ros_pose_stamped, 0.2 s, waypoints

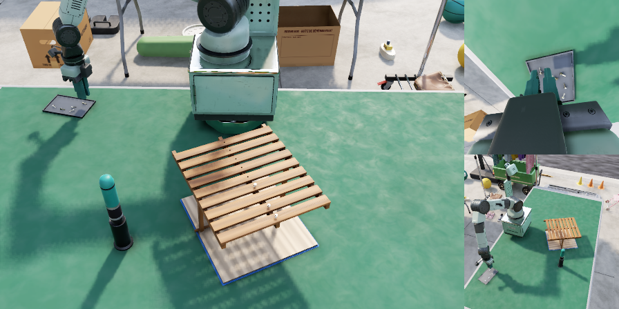R -41 -503 53, 0 0 -100, 96 -28 0, 11. Camera 1165 22 910, -73 -2 -68, -2 100 0
pose: {position: {x: -0.0413, y: -0.5030, z: 0.0528}, orientation: {x: 0.800, y: 0.600, z: 0.000, w: 0.002}}
gripper: {position: 0.0110}

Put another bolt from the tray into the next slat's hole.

pose: {position: {x: -0.0452, y: -0.5047, z: 0.0462}, orientation: {x: 0.797, y: 0.604, z: 0.001, w: 0.001}}
